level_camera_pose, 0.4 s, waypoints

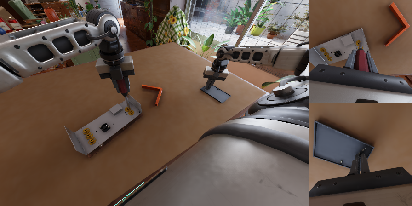R 336 429 493, -1 100 0, -96 0 28, 6. L -126 282 313, 0 100 1, 98 0 21, 28. Base. Head -33 50. Camera 444, 0 77 64, 100 0 0
R584607373499600500404500528006 L468571328500600501598500521028 B500500500 E500500

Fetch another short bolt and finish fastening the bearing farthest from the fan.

R584607373499600500404499528000 L468570328500600501598500521000 E501500
